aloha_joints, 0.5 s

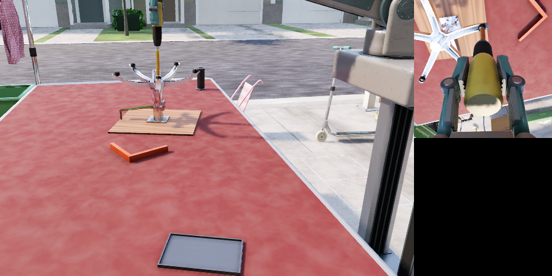R joints 21 105 127 127 -1 -105 0, 692 -254 383, 1 -2 -100, 37 93 -2, 34. Torso joints 694. Base. Camera 782 954 456, -19 -91 -36, -98 20 0
[0.369, 1.837, 0.127, 0.127, -0.022, -1.826, 0.002, 0.36, 0.694, 0.000, 0.000, 0.000]

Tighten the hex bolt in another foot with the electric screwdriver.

[0.368, 1.866, 0.130, 0.130, -0.024, -1.854, 0.002, 0.21, 0.694, 0.000, 0.000, 0.000]
